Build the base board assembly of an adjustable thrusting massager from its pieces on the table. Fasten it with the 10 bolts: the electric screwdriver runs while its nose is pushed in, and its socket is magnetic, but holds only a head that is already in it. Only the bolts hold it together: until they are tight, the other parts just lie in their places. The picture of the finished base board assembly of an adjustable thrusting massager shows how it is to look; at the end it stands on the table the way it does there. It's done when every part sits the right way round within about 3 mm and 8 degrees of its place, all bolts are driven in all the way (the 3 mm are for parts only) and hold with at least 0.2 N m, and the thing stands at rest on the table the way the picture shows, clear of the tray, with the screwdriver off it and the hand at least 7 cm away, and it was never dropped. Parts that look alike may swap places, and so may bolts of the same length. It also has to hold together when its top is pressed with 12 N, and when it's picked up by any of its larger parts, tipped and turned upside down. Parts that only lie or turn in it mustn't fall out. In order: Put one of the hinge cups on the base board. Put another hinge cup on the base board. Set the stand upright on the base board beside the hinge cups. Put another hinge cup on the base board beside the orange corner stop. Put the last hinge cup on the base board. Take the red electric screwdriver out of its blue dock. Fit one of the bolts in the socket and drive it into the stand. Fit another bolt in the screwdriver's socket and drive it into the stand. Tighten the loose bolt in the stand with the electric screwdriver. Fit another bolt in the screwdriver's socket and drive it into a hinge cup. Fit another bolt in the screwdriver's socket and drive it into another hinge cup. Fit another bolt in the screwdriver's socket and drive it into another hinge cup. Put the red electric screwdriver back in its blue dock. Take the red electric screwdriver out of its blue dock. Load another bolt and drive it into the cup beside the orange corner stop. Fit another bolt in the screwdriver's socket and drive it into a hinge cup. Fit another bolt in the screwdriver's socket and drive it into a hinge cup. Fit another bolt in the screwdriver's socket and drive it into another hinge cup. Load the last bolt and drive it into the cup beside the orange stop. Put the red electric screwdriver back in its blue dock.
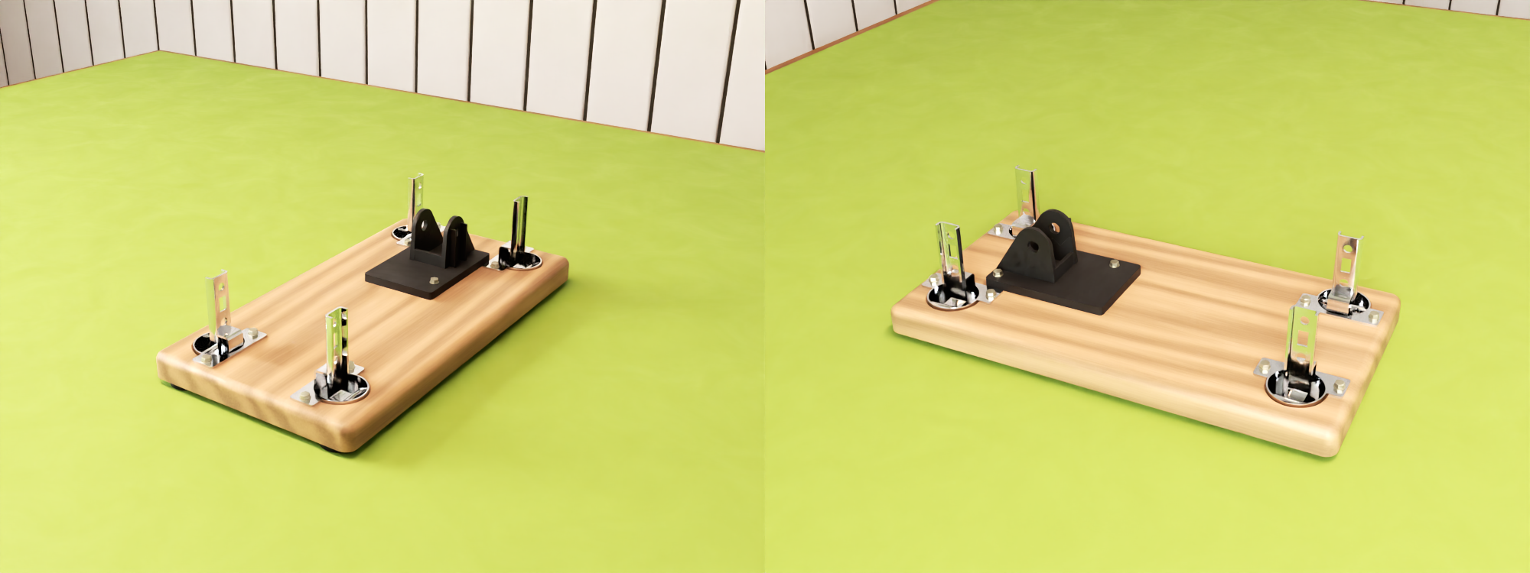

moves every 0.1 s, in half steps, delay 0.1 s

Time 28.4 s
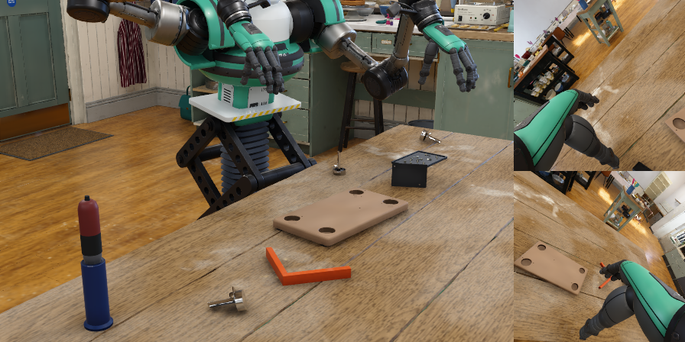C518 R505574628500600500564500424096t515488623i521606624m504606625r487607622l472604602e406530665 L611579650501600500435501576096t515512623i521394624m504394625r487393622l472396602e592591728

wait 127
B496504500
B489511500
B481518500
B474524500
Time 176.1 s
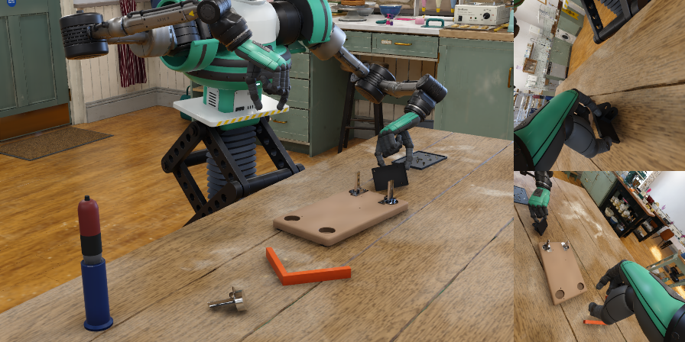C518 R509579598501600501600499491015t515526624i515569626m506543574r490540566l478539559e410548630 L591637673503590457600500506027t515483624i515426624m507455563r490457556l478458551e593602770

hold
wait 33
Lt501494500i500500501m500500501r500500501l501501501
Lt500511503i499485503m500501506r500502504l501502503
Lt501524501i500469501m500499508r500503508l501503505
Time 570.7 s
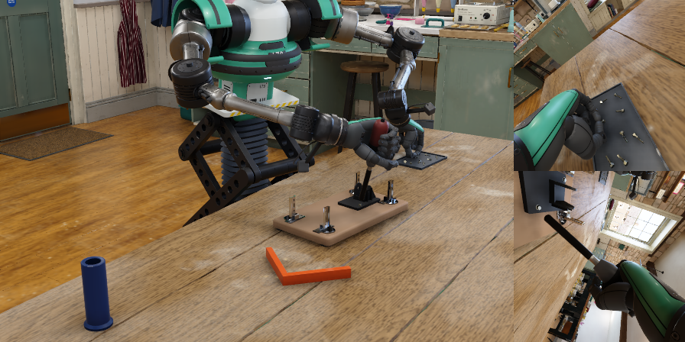C518 R578611596578537450554498584000t535563603i520537569m506535570r491530567l479529565e466578652 L617651733506600496441500420000t517460606i519446607m507456565r490458558l478459552e619577792

hold
hold
hold
Le489530513
L500498500
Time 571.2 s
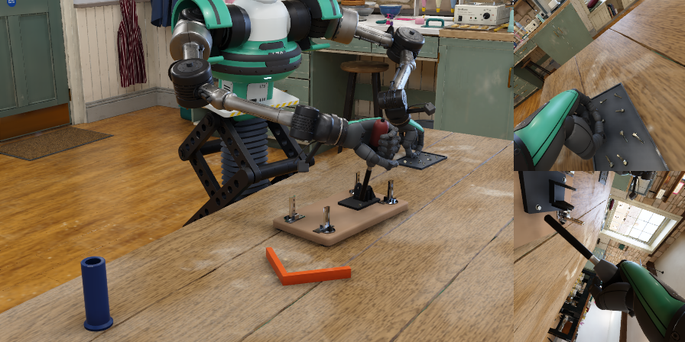C518 R578610596578537450554498584000t535563603i520537569m506535570r491530567l479529565e466578652 L617651733506600496441500420000t517460606i519446607m507456565r490458558l478459552e619577792

Rm499507487 L499494503t501498499
L501490502m500500501l500500501
L500484500t500499500r500500501
L498478501m500500501
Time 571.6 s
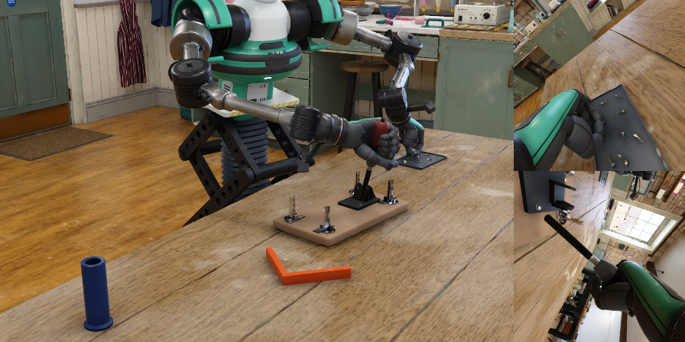C518 R578611596578537450554498584000t535563603i520537569m505535570r491530567l479529565e466578652 L617650733506600496441500420000t518459605i519447607m507456565r490458558l478459552e617581793

L499504503m500500501r500500501
L501514502l501501501
Lm500500501
hold
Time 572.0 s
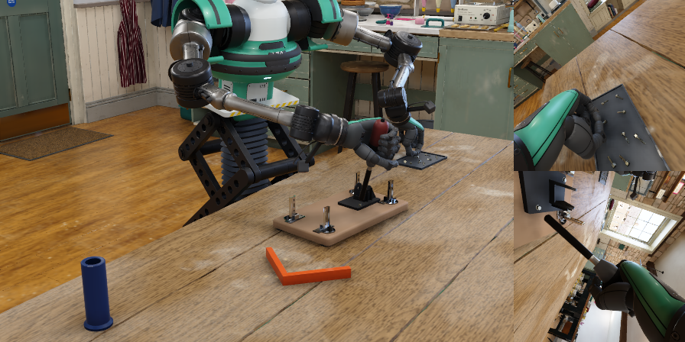C518 R578611596578537450554498584000t535563603i520537569m505535570r491530567l479529565e466578652 L617650733506600496441500420000t518459606i519447607m507456566r490458559l479459554e617581794

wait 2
L500494500m500500501r500500501
L497482499t500502500i500499500m500501503r500501503l500500502
Rm500508487 L497474499t500506501i499495501m500502504r500502504l500501504
L498474501t500508501i499493501m500502504r500502504l500501503
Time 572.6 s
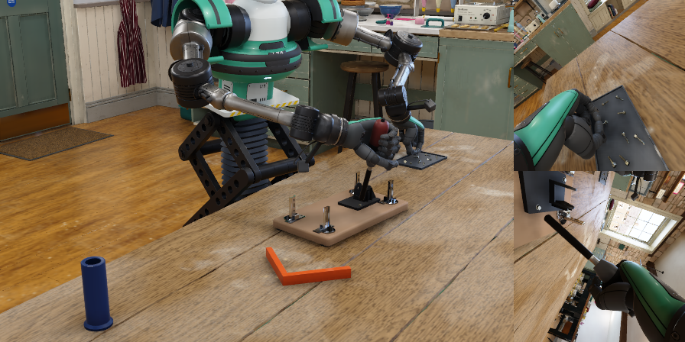C518 R578611596578537450554498584000t535563603i520537569m505535570r491530567l479529565e466578652 L617648733506600496441500420000t518460606i519446607m507456568r490459560l479460554e617580794

L498482501m500501503r500501503
L500492500m500500502r500500502l500500502
Li500499500
Lm500499501r500499501l500500502
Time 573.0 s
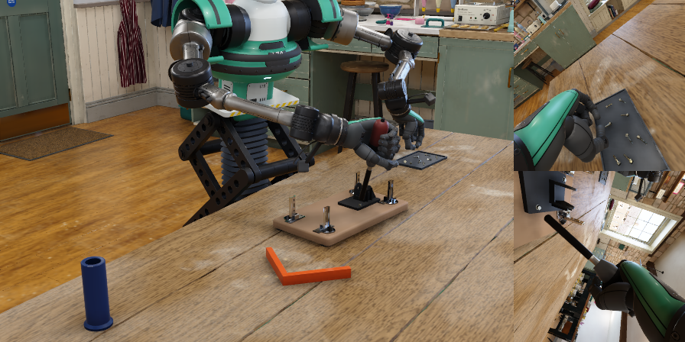C518 R578611596578537450554498584000t535563603i520537569m505535570r491530567l479529565e466578652 L617644733506600496441500420003t517467607i518440608m507458572r490460565l479461558e618579794

hold
Lm500499501
Lm499499501
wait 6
L499490503
L499476503e507478501
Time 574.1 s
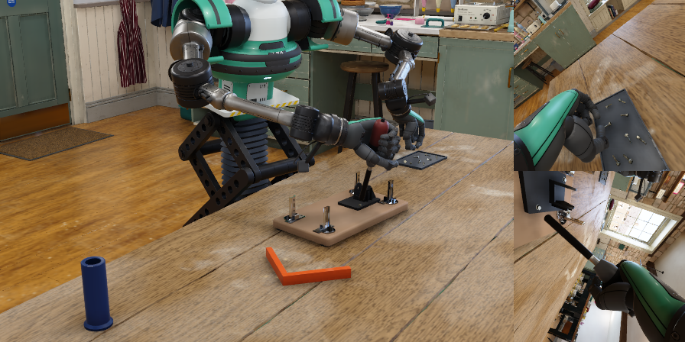C518 R578611596578537450554498584000t535563603i520537569m505535570r491530567l479529565e466578652 L617645733506600496441500420005t517468607i518439608m506457574r490460566l479461560e618579794

L496472505e509468500
L488480511
L487490514
L492496509e504494502
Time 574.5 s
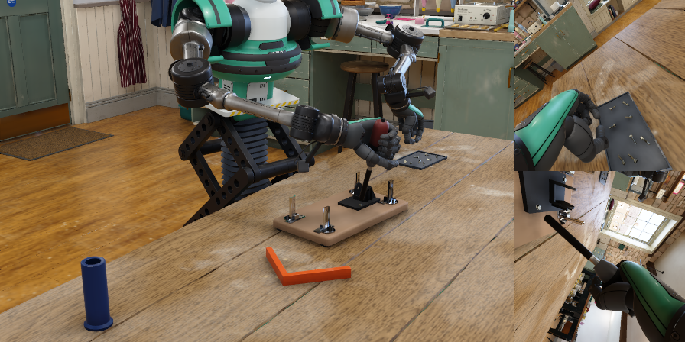C518 R578610596578537450554498584000t535563603i520537569m505535570r491530567l479529565e466578652 L616640734506600496441500420005t517468607i518439608m506457574r490460566l479461560e619575795

hold
Rr499510483
hold
hold
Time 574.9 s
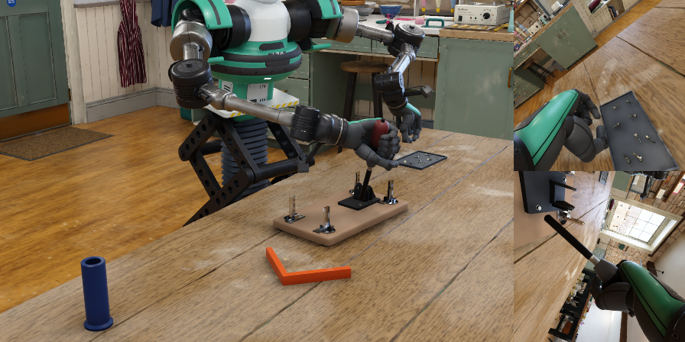C518 R578611596578537450554498584000t535563603i520537569m505535570r491530567l479529565e466578652 L615640735506600496441500420005t517468607i518439608m506457574r490460566l479461560e620574795

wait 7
Rl500511483
hold
hold
hold
hold
hold
hold
Rl499510483
hold
hold
hold
hold
Rl499510483
hold
hold
Rr498510484
hold
Rm500507487 L502506496
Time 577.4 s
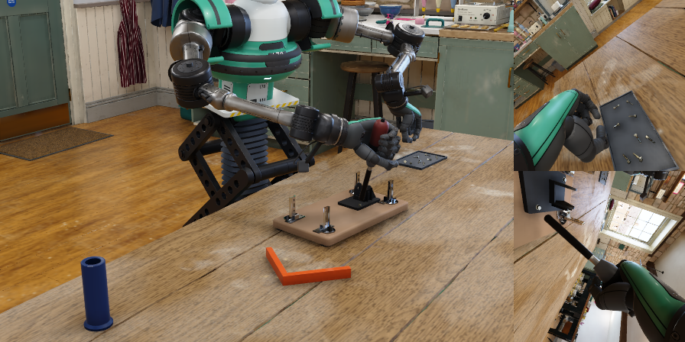C518 R578611596578537450554498584000t535563603i520537569m505535570r491530567l479529565e466578652 L615640735506600496441500420005t517468607i518439608m506457574r490460566l479461560e619574795

L507520492500502500500
L510532490500504500500
Ri502507487 L511536491500506500500
L509534495
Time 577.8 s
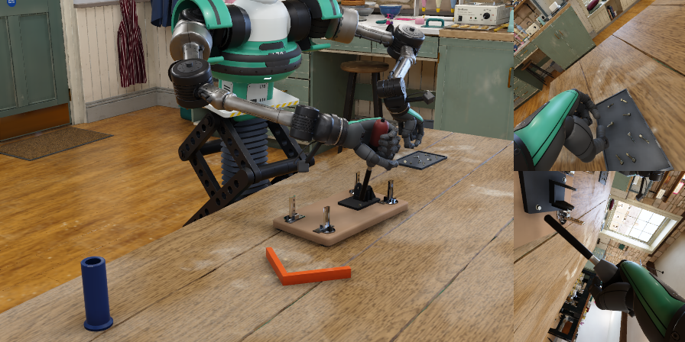C518 R578611596578537450554498584000t535563603i520537569m506535570r491530567l479529565e466578652 L616645733506600496439500421005t517468607i518439608m506457574r490460566l479461560e619576794

Ri501507487r499510484 L503528498
L501518497
hold
hold
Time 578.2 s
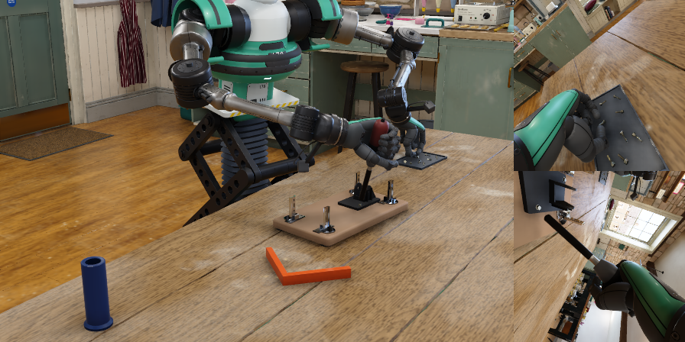C518 R578611596578537450554498584000t535563603i520537569m506535570r491530567l479529565e466578652 L617650733506600496438500421005t517468607i518439608m506457574r490460566l479461560e619578792

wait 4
L501502502
L499506503
L499508503
L498506501
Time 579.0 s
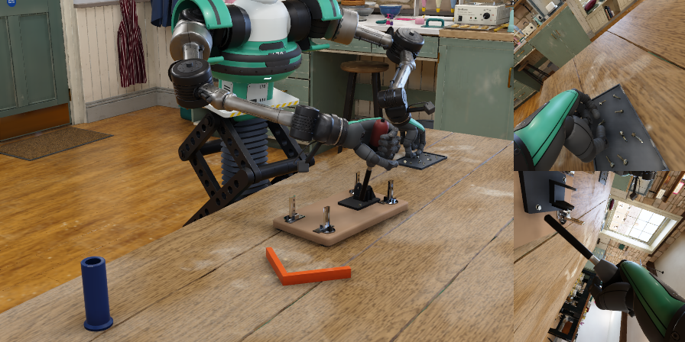C518 R578611596578537450554498584000t535563603i520537569m506535570r491530567l479529565e466578652 L617651733506600496438500421005t517468607i518439608m506457574r490460566l479461560e618578792

L498506501
L498506501
L500498500
hold
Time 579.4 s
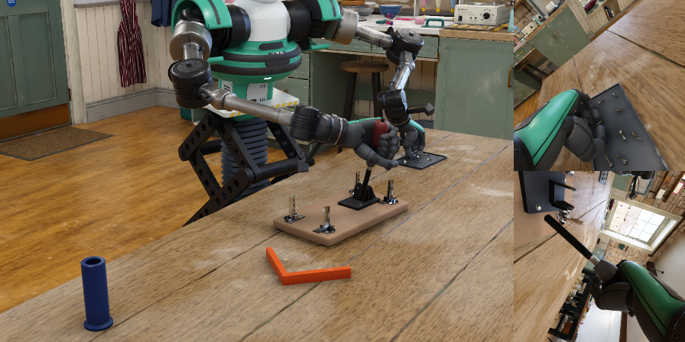C518 R578610596578537450554498584000t535563603i520537569m506535570r491530567l479529565e466578652 L617651733506600496438500421005t518467606i518439608m506457574r490460566l479461560e618579792

hold
hold
Ri500507487
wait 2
L499500503t500499499i500502499
Lt500496498i500504498m500500498r500500498l500500498
Ri501507487 L498500501m501500497r500500497l501500497
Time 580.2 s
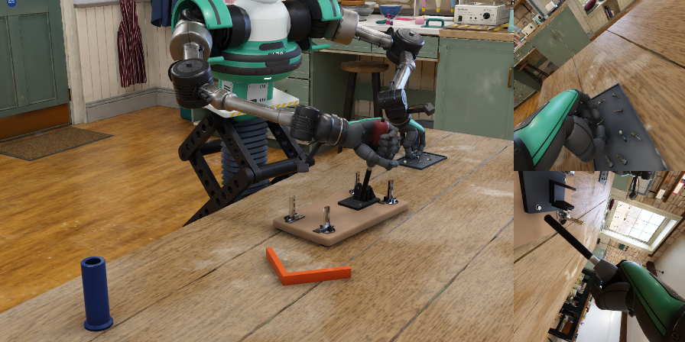C518 R578611596578537450554498584000t535563603i520537569m506535570r491530567l479529565e466578652 L617651733506600496438500421004t518467606i518439608m506457574r490460566l479461560e618578792

Lm501500497r500500497
Lt500498500i500502500m500500497r500500497l501500497
Lm500500497r500500497
Lt500499500i500502500m500500497r500500497l500500498
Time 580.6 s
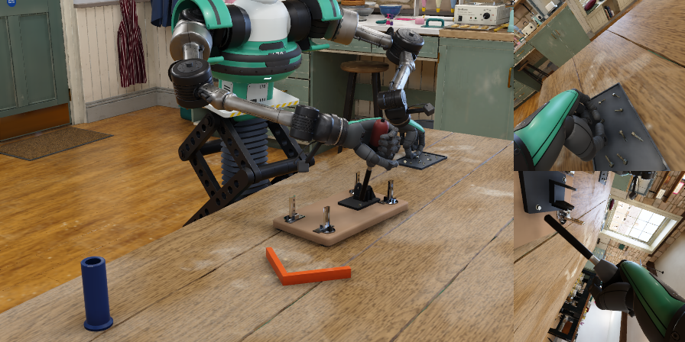C518 R578611596578537450554498584000t535563603i520537569m506535570r491530567l479529565e466578652 L617651733506600496438500421000t518463605i519443606m507457570r490460562l479461556e618579792

Lt500498500m500500497r500499497l500499498
Li500502500m500499498
Lt500498500m500499498l500499499
Lt500498499i500502499r499499499l500499499
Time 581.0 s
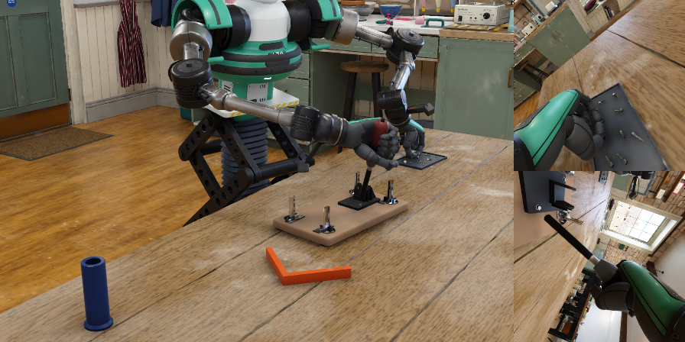C518 R578611596578537450554498584000t535563603i520537569m506535570r491530567l479529565e466578652 L617651733506600496438500421000t518461605i519445607m507456566r490459559l479460553e618579792

Lt500498499i500502499
L498500501
hold
L501502502
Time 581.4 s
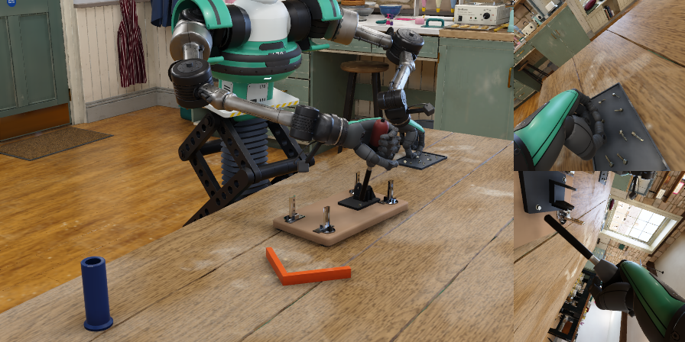C518 R578611596578537450554498584000t535563603i520537569m506535570r491530567l479529565e466578652 L617651733506600496438500421000t518460605i519446606m507456565r490458558l479459553e618579792

L501502502
hold
hold
hold
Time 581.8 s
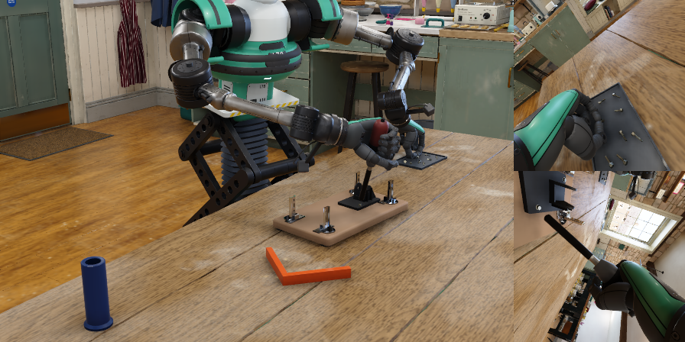C518 R578611596578537450554498584000t535563603i520537569m506535570r491530567l479529565e466578652 L617652733506600496438500421000t518460605i519446606m507456565r490458558l479459553e618579792

hold
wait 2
Rm499508487 L498498501i500501500
L498494501t500499500
L500488500m500500501
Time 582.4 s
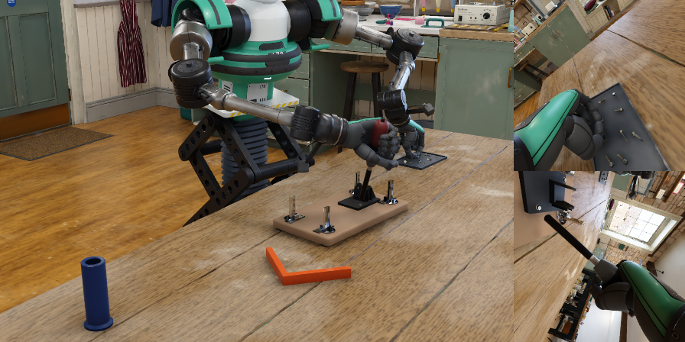C518 R578611596578537450554498584000t535563603i520537569m505535570r491530567l479529565e466578652 L617651733506600496438500421000t518460605i519446606m507456565r490458558l479459553e618579792

L500482500r500500501
L499476498l500500501
L500470500m500500501
L498476501l500501501
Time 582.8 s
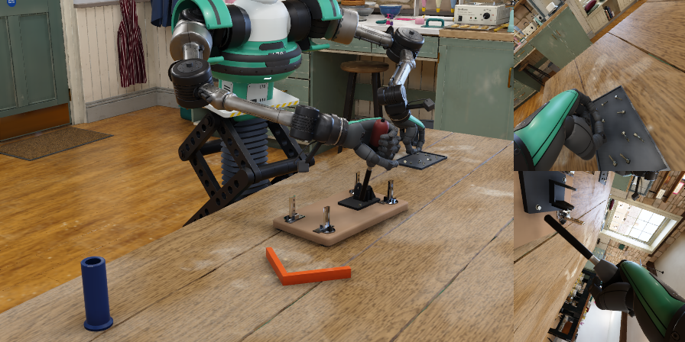C518 R578611596578537450554498584000t535563603i520537569m505535570r491530567l479529565e466578652 L617647733506600495438500421000t518460605i519446607m507456566r490458559l478459553e619578793

L498488501i500501500
Lm500500501
Lr500500501l501500500
hold
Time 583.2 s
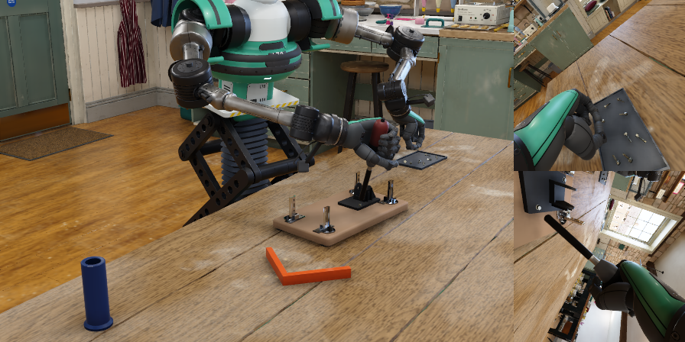C518 R578611596578537450554498584000t535563603i520537569m505535570r491530567l479529565e466578652 L617645733506600496438500421000t518460605i519446607m507456567r490458559l478460554e619577793

Rm500508487
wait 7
Rl499510482
hold
L500494500497502499500
L500482496496506500500
L496474489490512499500
L494478481483520498500
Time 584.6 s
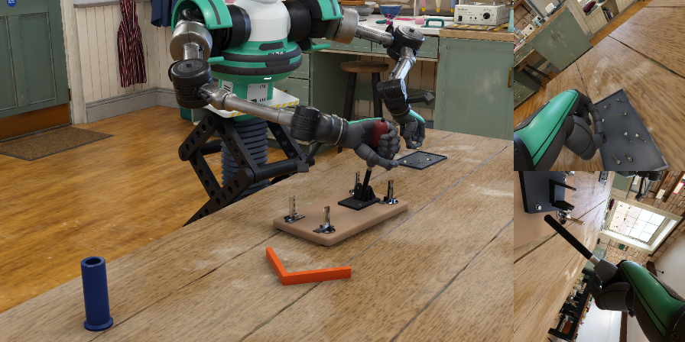C518 R578611596578537450554498584000t535563603i520537569m505535570r491530567l479529565e466578652 L617644732506600494437499423000t518460605i519446607m507456567r490458560l479460554e619576794

L490484474478528498500
L490486471476530498500
R498490501 L490486471476530498500
R498472501 L489486472476530498500
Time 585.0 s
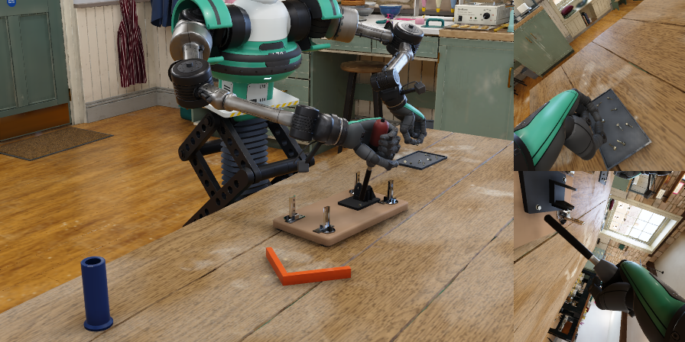C518 R578611596578537450554498584000t535563603i520537569m505535570r491530567l479529565e466578652 L615640727505598479424490436000t518460605i519446607m507456567r490458560l479460554e619574799

R498448501 L488486470475530496500
R499426503 L488488467474528494500
R509422516505500497500 L487488466473528492500
R525442541515500489500 L487488466472528491500
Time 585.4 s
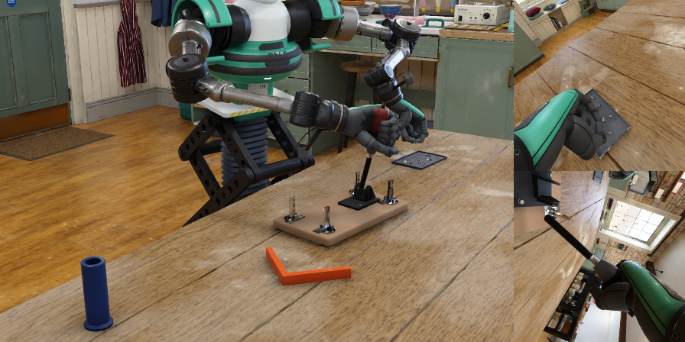C518 R578601596578537450554498584000t535563603i520537569m505535570r491530567l479529565e464574651 L613637719501592461412483457000t518460605i519447607m507456567r490458560l479460554e619572804

R542468566522498483500 L487486466473526490500
R551484577525498479500l500511483 L487484466472524488500e497492515
R553486581527498478500 L486484464472524486500
R551490582527498478500 L484484461472522484500
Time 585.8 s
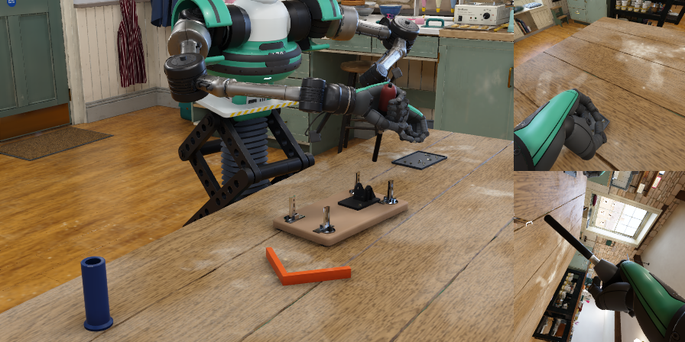C518 R586593608583535456553480583000t535563603i520537569m505535570r491530567l479529565e463575651 L610634711499583444404484478000t518460605i519447607m507456567r490458560l479460554e618571808

R547492579527498478500 L485486458473520481500
R547490579527498478500 L485484453474518478500
R546490577527498478500 L483482450476518474500
R544496578523498480500 L481480451479514471500
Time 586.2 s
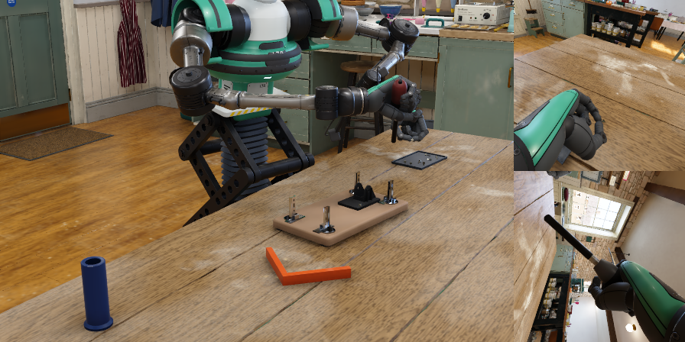C518 R597591625588529463546456577000t535563603i520537569m505535570r491530567l479529565e467585655 L607630701499571429400495496000t518460605i519447607m507456567r490458560l479460554e618573807

R540504574520500482500l499510483 L481480451480510470500
R529518564512500489500 L480480449482508469500e500528447
R518528552506500494500 L480480449484508472500
R512530541l499510483 L484476456490504483500
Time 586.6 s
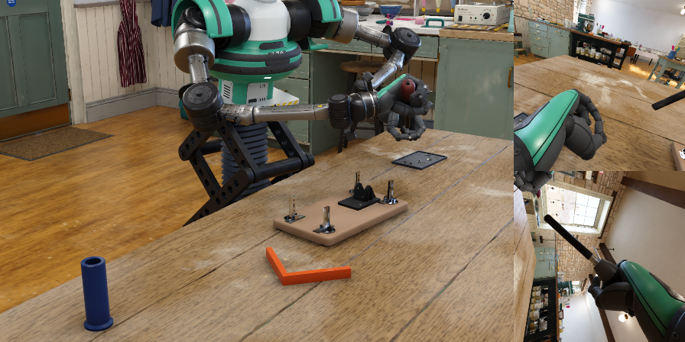C518 R605592641592522467540441570000t535563603i520537569m505535570r491530567l479529565e472596661 L603625690507560420401517504000t518460605i519447607m507456567r490458560l479460554e618579798

R509520527 L489476469496502493500
R504510516 L494486485
hold
hold
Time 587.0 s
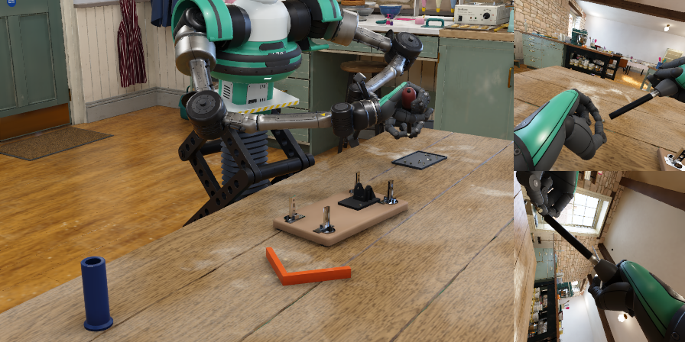C518 R607597647592521467539440570000t535563603i520537569m505535570r491530567l479529565e473601665 L601621683510555417403525505000t518460605i519447607m507456567r490458560l479460554e617581792

L499498503
hold
L500498500
L500500500
Rm500507487
Lt501499500
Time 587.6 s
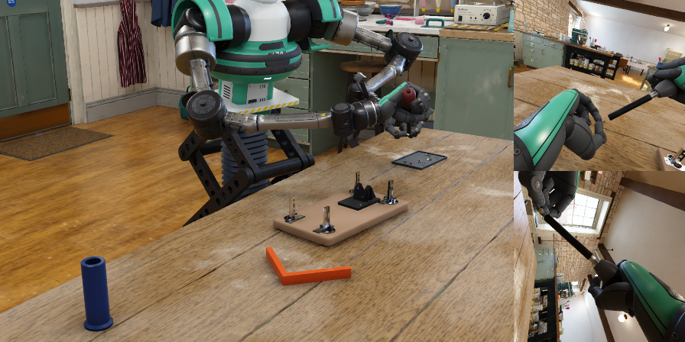C518 R607597647592521467539440570000t535563603i520537569m505535570r491530567l479529565e473601665 L601621683510555417403525505000t518460605i519447607m507456567r490458560l479460554e617581792

hold
Li500501499
Lt500499500
hold
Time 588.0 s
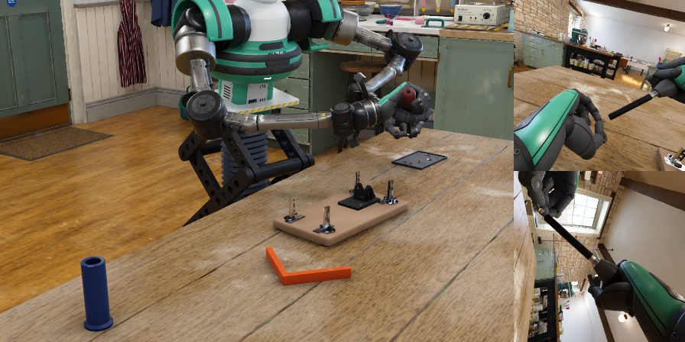C518 R607597647592521467539440570000t535563603i520537569m506535569r491530567l479529565e473601665 L601621683510555417403525505000t518460605i519447607m507456567r490458560l479460554e617581792

hold
hold
hold
hold
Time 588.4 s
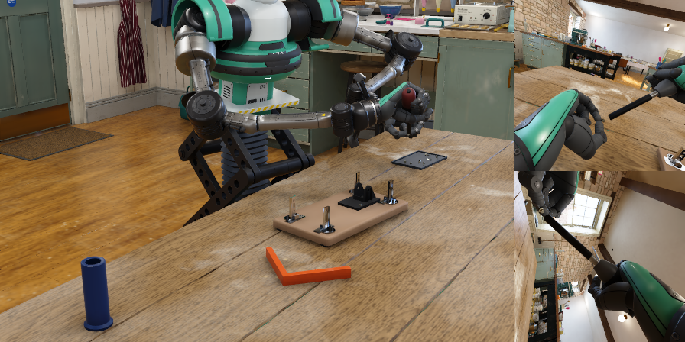C518 R607597647592521467539440570000t535563603i520537569m506535569r491530567l479529565e473601665 L601621683510555417403525505000t518460605i519446607m507456567r490458560l479460554e617581792

hold
hold
R498498501501500502500
R497498499502504508500 L500500500499496494500
R495500498502510512500 L500500500496490489500
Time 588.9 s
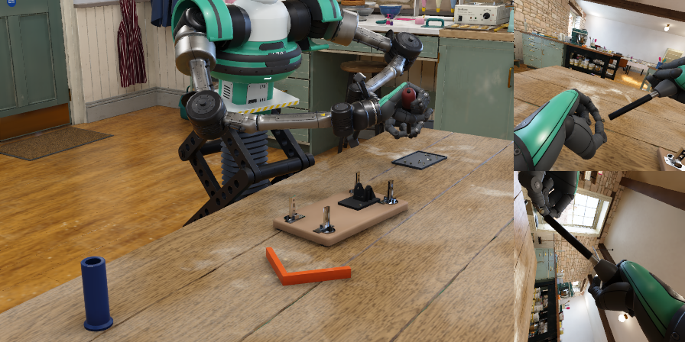C518 R607597647592522467540440569000t535563603i520537569m506535569r491530567l479529565e473600665 L601621683510555417403525505000t518460605i519447607m507456567r490458560l479460554e617581792

R494504497505514518500 L498500501495484482500
R491506496506518522500 L498498501494482478500
R494504497505516520500 L498498501494484481500
R495504498503512514500 L498500501495486487500
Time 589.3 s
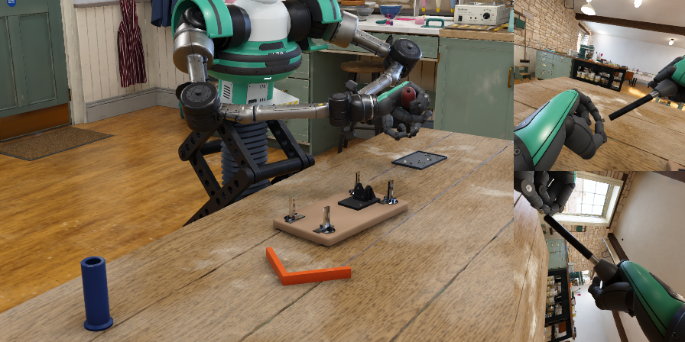C518 R606598646584535458554444563000t535563603i520537569m506535569r491530566l479529565e470594660 L601621683526550417408538494000t518460605i519447607m507456567r490458560l479460554e615586787

R496502500502506508500i502507487 L498500501498492492500
Rm500508488
R498498501501500502500i501507487
hold
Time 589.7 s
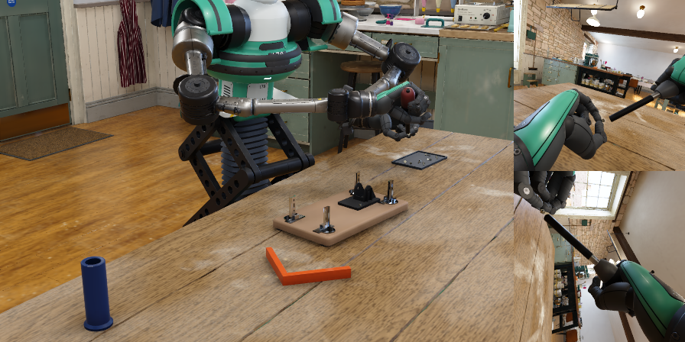C518 R605599645581539455559446560000t535563603i520537569m506535569r491530566l479529565e468589657 L602621683532547418410542489000t518460605i519447607m507456567r490458560l479460554e614589783

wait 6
Li500501500
hold
hold
Li500502499
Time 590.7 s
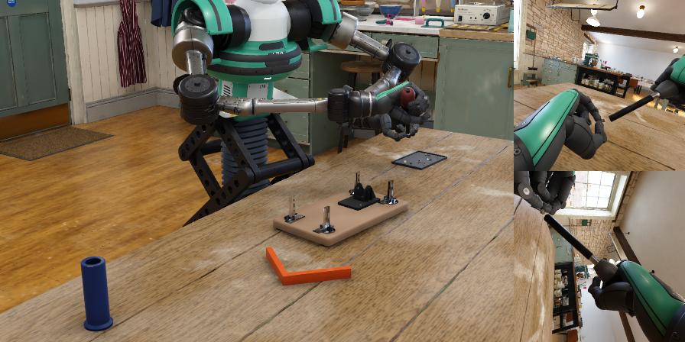C518 R605599645580539455559446560000t535563603i520537569m506535569r491530566l479529565e468589657 L601621683532547418410542489000t518460605i519447607m507456567r490458560l479460554e614589783

hold
hold
hold
hold
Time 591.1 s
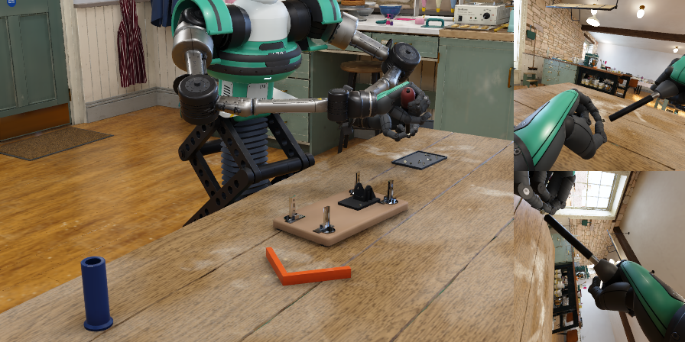C518 R605599645581539455559446560000t535563603i520537569m506535569r491530566l479529565e468589657 L602621683532547418410542489000t518460606i519447607m507456567r490458560l479460554e614589783

Rm499507488
L500498500498498501500t500498499
L497498499497494506500t500497499m500500499r500500499e491518500
R500498500i500507487 L496498498493488511500i501503499r500500498l500500499e481534499
L494498497488482516500m500500498e473544492
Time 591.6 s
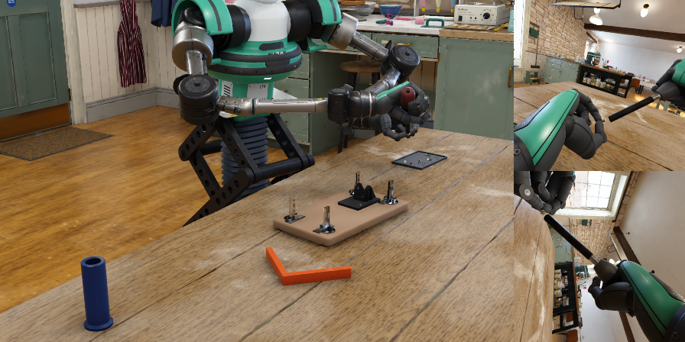C518 R605599645581539455559446560000t535563603i520537569m505535570r491530566l479529565e468589657 L601621683533547418409539485000t518459606i519447607m507456566r490458559l479460554e613590783

L494498494488476519500r500499499l500499499e468546484
L494498494486476520500t500497498r500499499e465546483
L495498496488478519500e464542486
L496498498491484512500
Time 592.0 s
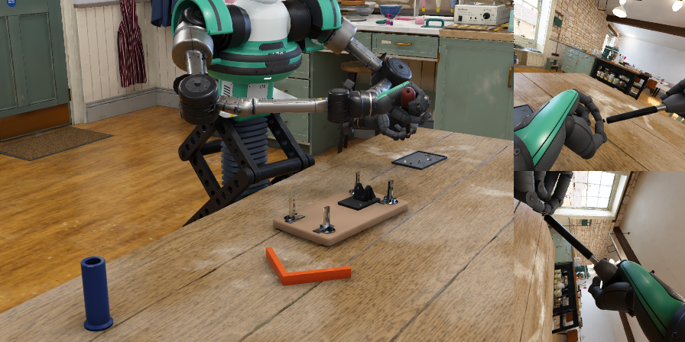C518 R605599645581539455559446560000t535563603i520537569m505535569r491531566l479529565e469589657 L601621682540544420408524468000t518459606i520447607m507456565r490458558l478459553e607599781

Ri501507487 L495494496495490507500e480522493
hold
L498496497e488514502
L500496496
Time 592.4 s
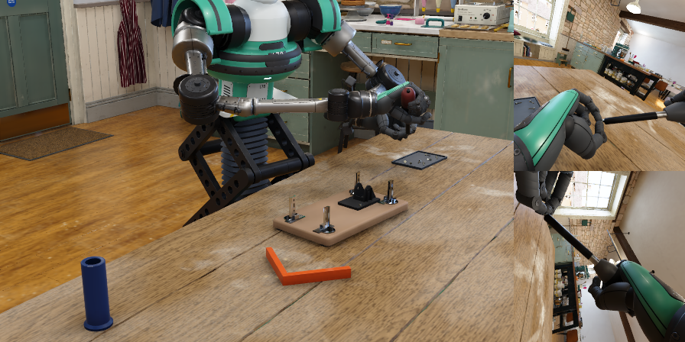C518 R605599645581539455559446560000t535563603i520537569m505535569r491531566l479529565e469589657 L600620681543544421410518461000t518459606i520447607m507456565r490458558l478459553e602604779

L498496497499502498500e490512506
L502496499502506492500e491512517
L500500500508512486500e493512525
Rm500507487 L501500502511516482500e500504528
